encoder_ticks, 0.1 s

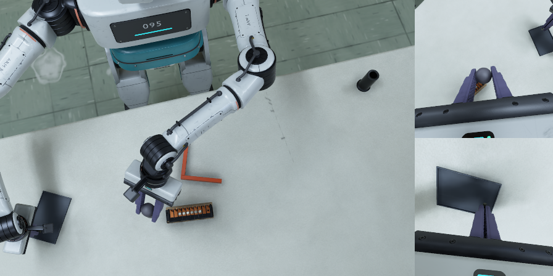R joints 89 49 -107 57 91 -79 119, 543 -486 32, -6 -14 -99, 93 -36 -1, 3. L joints 104 -1 -95 62 94 -68 26, 592 -115 231, 34 -28 -90, -63 -78 0, 35. Torso joints 308. Base. Camera 727 7 1278, -27 7 -96, 22 97 1
3058,2608,835,2694,3088,1145,3406,3,3234,2036,969,2758,3114,1269,2343,35,308,0,0,2048

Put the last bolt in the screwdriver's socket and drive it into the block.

3057,2615,874,2705,3136,1129,3379,0,3235,2037,969,2760,3114,1269,2344,26,308,0,0,2048
